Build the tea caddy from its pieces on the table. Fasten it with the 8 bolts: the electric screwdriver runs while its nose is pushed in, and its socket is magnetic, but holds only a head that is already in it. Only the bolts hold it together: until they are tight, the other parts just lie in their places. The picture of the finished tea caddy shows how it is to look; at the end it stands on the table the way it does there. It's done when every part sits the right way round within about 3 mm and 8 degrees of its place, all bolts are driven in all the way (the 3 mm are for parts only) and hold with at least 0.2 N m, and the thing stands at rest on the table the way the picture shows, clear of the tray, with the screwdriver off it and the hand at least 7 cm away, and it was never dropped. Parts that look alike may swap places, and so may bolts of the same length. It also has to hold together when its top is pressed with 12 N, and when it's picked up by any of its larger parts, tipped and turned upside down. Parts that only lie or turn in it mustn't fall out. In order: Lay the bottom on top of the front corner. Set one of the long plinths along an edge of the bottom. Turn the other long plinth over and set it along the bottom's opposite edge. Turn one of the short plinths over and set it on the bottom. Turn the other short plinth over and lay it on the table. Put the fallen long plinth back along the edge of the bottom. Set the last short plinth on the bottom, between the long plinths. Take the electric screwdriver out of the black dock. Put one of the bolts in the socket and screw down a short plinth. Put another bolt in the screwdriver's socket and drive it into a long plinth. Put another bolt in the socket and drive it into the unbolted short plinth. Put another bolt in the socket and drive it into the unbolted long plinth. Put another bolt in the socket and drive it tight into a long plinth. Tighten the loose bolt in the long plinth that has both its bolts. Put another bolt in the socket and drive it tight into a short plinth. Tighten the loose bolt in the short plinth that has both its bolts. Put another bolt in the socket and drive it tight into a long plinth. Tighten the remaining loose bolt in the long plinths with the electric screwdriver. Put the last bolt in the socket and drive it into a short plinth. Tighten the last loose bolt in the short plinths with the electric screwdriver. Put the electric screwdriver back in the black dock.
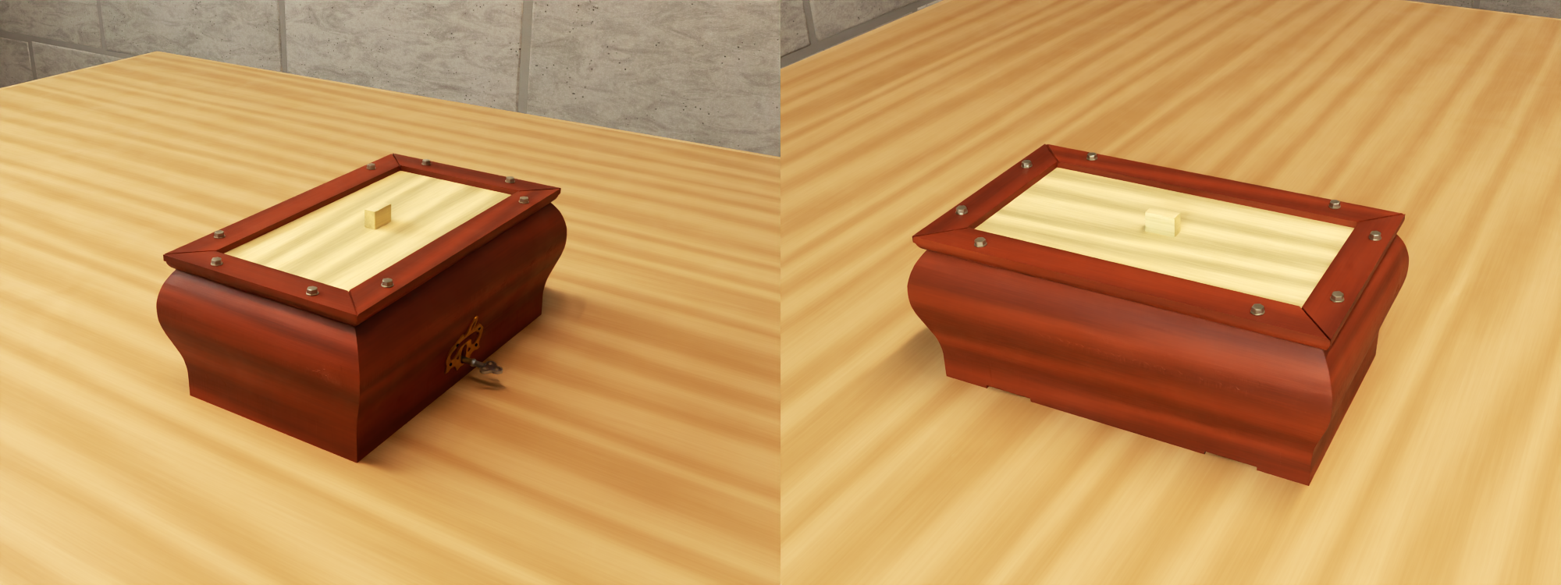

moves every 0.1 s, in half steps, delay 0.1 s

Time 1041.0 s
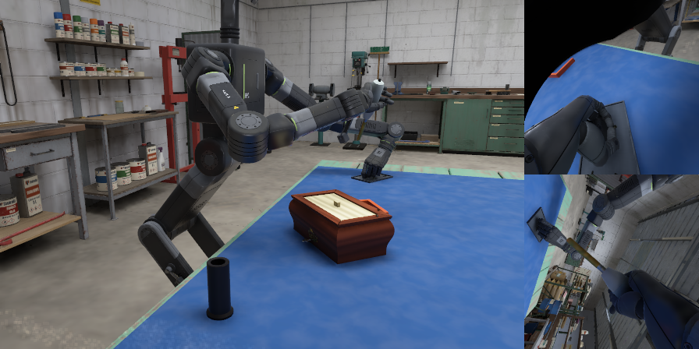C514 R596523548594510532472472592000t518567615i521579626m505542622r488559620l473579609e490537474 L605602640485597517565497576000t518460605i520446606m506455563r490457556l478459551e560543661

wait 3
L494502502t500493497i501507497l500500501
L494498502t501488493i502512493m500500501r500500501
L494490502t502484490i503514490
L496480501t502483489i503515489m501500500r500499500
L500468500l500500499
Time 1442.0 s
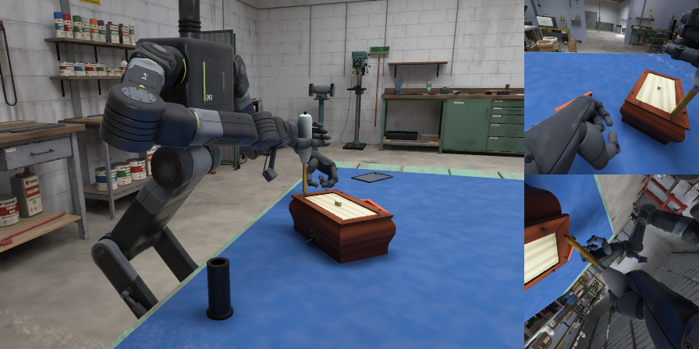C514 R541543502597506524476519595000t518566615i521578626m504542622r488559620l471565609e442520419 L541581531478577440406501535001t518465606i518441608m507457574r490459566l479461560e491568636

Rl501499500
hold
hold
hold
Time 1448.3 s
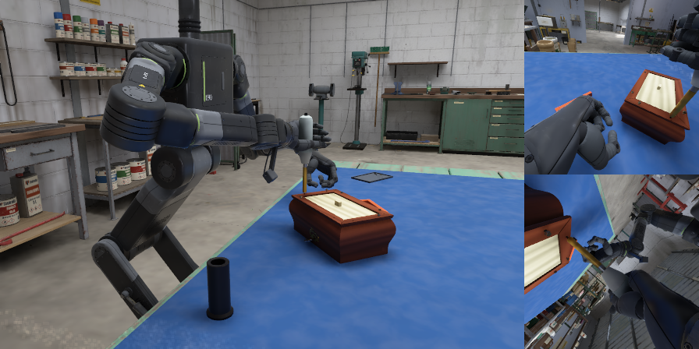C514 R542544501597507524475518595000t518566615i521578626m505542621r488559620l472565609e443520419 L541581531478577440406501535001t518465606i518441608m507457574r490459566l479461560e491568636

hold
Rt502519488m501493497
hold
Rt502519487
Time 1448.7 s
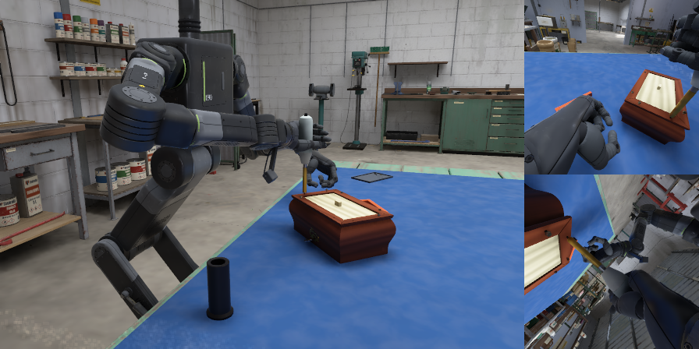C514 R542544501597507524475518595000t517565617i521578626m504542622r488559620l472565609e443520419 L541581531478577440406501535001t518465606i518441608m507457574r490459566l479461560e491568636

Rt502521486
R500506500
hold
hold
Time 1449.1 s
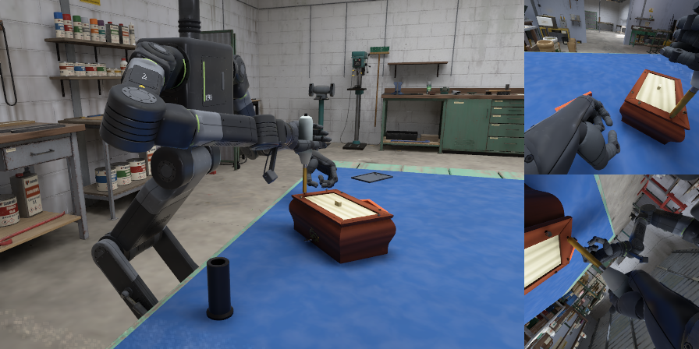C514 R542544501597507524475518595000t518566616i521578626m504542622r488559620l472564609e443520419 L541581531478577440406501535001t518465606i518441608m507457574r490459566l479461560e491568636

hold
hold
R500506500l499500500
hold
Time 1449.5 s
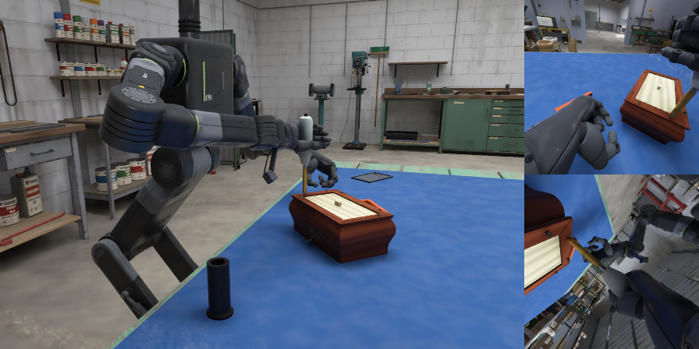C514 R542544501597507524475518595000t518566616i521578626m504542622r488559620l472564609e443521419 L541581531478577440406501535001t518465606i518441608m507457574r490459566l479461560e491568636

R501506502
hold
Rl501500500
R500506500
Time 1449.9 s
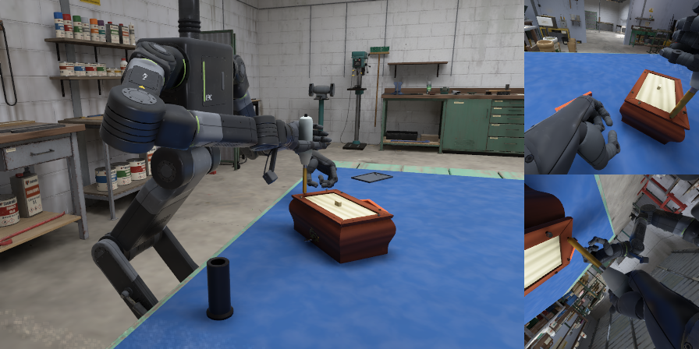C514 R542545501597507524475518595000t518566616i521578626m504542622r488559620l471565609e443521419 L541581531478577440406501535001t518465606i518441608m507457574r490459566l479461560e491568636

hold
hold
R501506502
hold
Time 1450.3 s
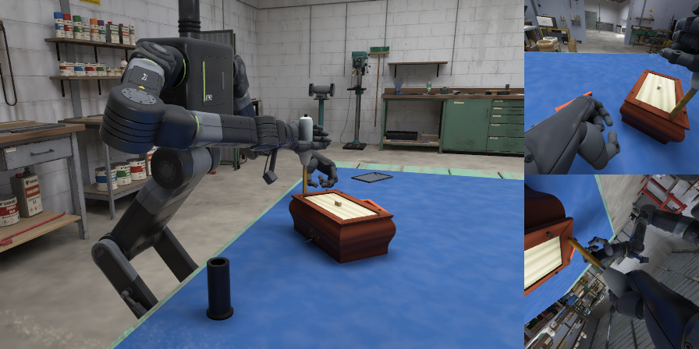C514 R542545501597507524475518595000t518566616i521578626m504542622r488559620l472565609e443521419 L541581531478577440406501535001t518465606i518441608m507457574r490459566l479461560e491568636

hold
hold
R500506500
hold
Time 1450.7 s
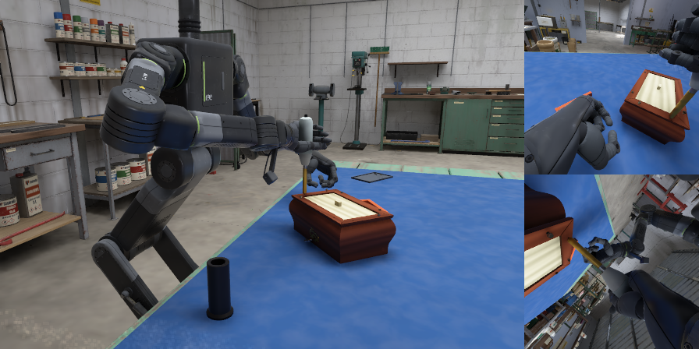C514 R542545501597507524475518595000t518566616i521578626m504542622r488559620l472565609e443521419 L541581531478577440406501535001t518465606i518441608m507457574r490459566l479461560e491568636

R501506502
hold
hold
R501506502
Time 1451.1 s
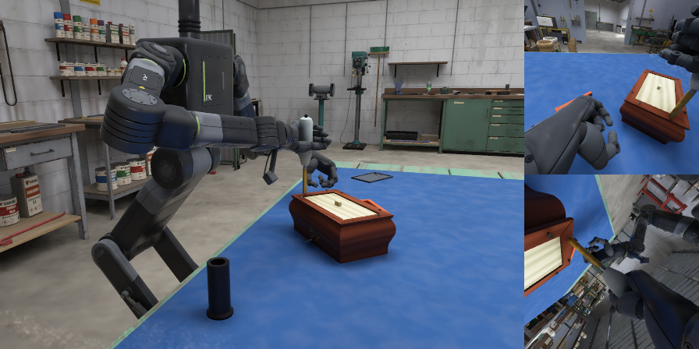C514 R542545501597507524475518595000t518566616i521578626m504542622r488559620l472565609e443521419 L541581531478577440406501535001t518465606i518441608m507457574r490459566l479461560e491568636

hold
hold
hold
hold
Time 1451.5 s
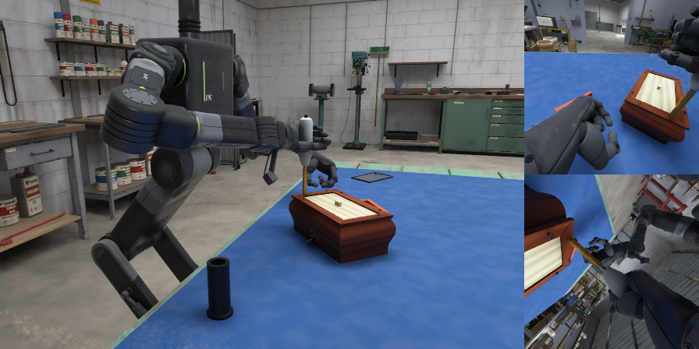C514 R542545501597507524475518595000t518566616i521578626m504542622r488559620l472565609e443521419 L541581531478577440406501535001t518465606i518441608m507457574r490459566l479461560e491568636

hold
hold
hold
hold
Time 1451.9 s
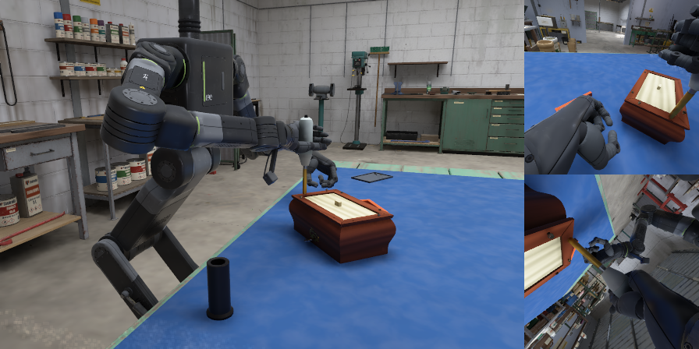C514 R542545501597507524475518595000t518566616i521578626m504542622r488559620l472565609e443521419 L541581531478577440406501535001t518465606i518441608m507457574r490459566l479461560e491568636

hold
hold
hold
hold
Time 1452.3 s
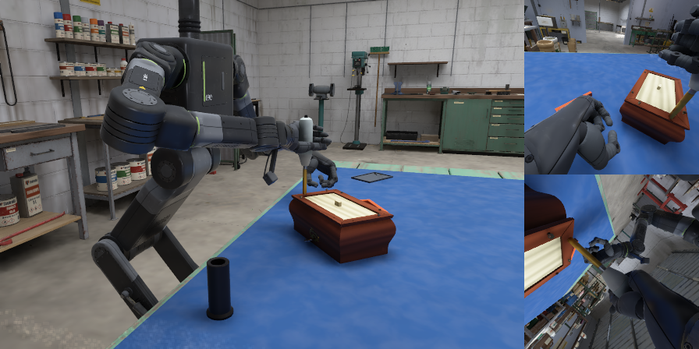C514 R542545501597507524475518595000t518566616i521578626m504542622r488559620l472565609e443521419 L541581531478577440406501535001t518465606i518441608m507457574r490459566l479461560e491568636

hold
hold
hold
Rt503520486
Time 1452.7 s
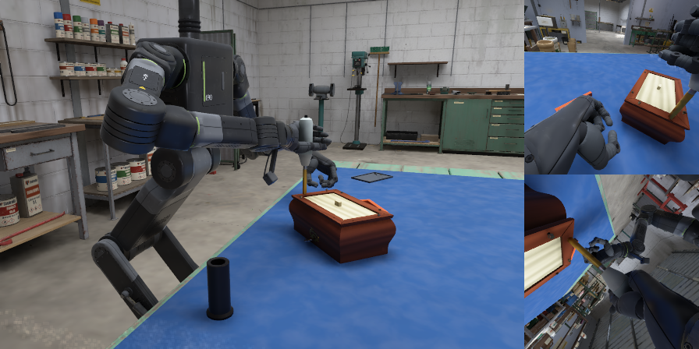C514 R542545501597507524475518595000t518566616i521578626m504542622r488559620l472565609e443521419 L541581531478577440406501535001t518465606i518441608m507457574r490459566l479461560e491568636

hold
Rt503519487
hold
Rt502518488
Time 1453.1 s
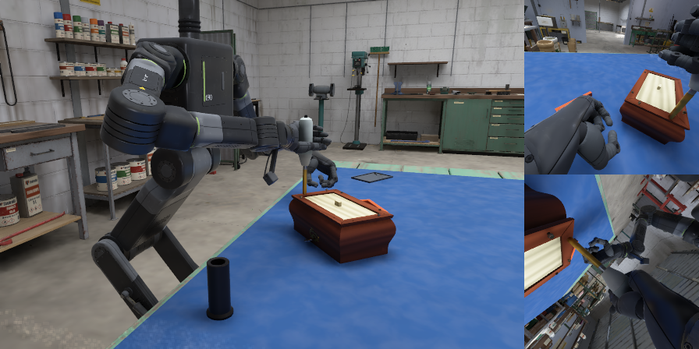C514 R542545501597507524475518595000t518567615i521578626m504542622r488559620l472565609e443521419 L541581531478577440406501535001t518465606i518441608m507457574r490459566l479461560e491568636

hold
hold
hold
hold
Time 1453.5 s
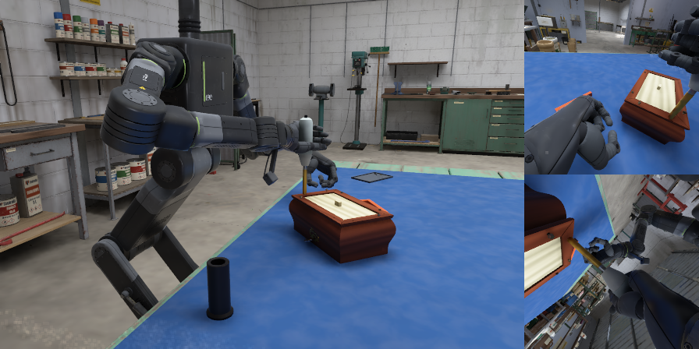C514 R542545501597507524475518595000t518567615i521578626m504542622r488559620l472565609e443521419 L541581531478577440406501535001t518465606i518441608m507457574r490459566l479461560e491568636

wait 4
Rm501492495
hold
hold
Rm501493497
Rt501519488
hold
hold
Rt502521486m501492495
hold
Rm501492496
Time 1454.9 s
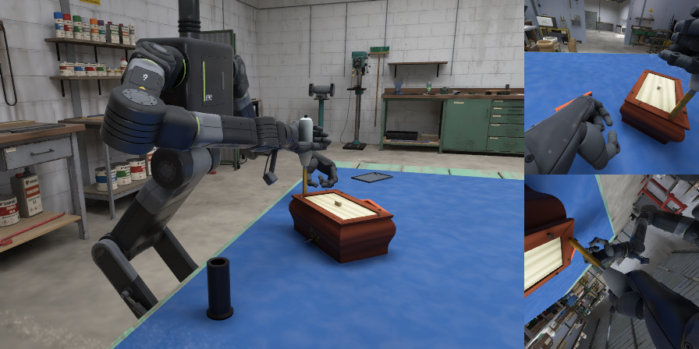C514 R542545501597507524475518595000t517565617i521578626m505542622r488559620l472565609e443521419 L541581531478577440406501535001t518465606i518441608m507457574r490459566l479461560e491568636

hold
Rm501493496
hold
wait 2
Rm501493497
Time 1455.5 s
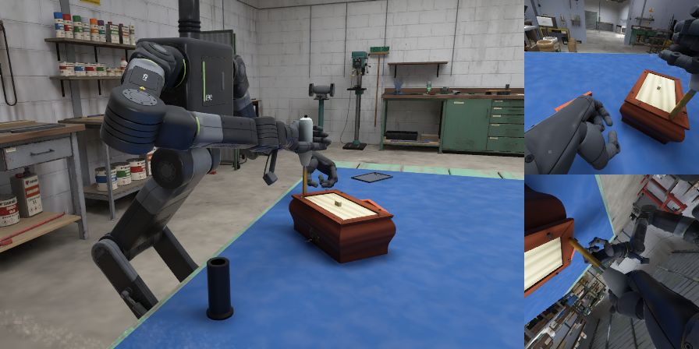C514 R542545501597507524475518595000t517565616i521578626m504542621r488559620l472565609e443521419 L541581531478577440406501535001t518465606i518441608m507457574r490459566l479461560e491568636

hold
Rt503520486
hold
hold
Rt502518488
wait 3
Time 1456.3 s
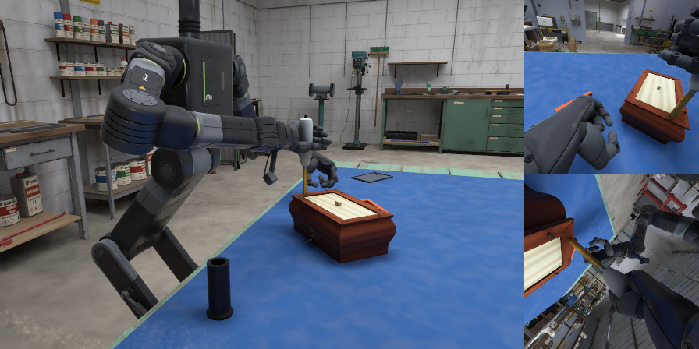C514 R542545501597507524475518595000t518567615i521578626m505543622r488559620l472565609e443521419 L541581531478577440406501535001t518465606i518441608m507457574r490459566l479461560e491568636

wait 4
R500502500
R498498501
R498494501
R498492501
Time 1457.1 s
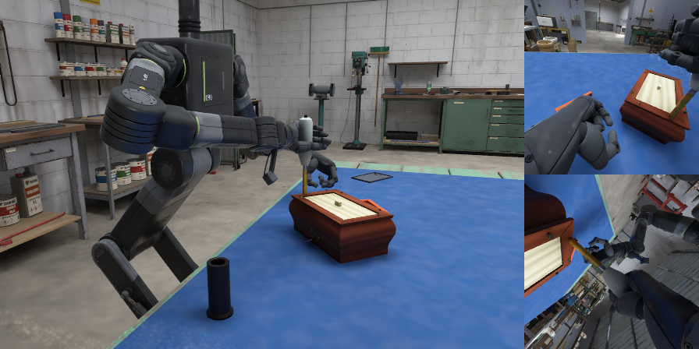C514 R542545501597507524475518595000t518567615i521578626m505543622r488559620l472565609e443520419 L541581531478577440406501535001t518465606i518441608m507457574r490459566l479461560e491568636

R500490500
R501482502t501518488
R501476502
R498478501m501492495
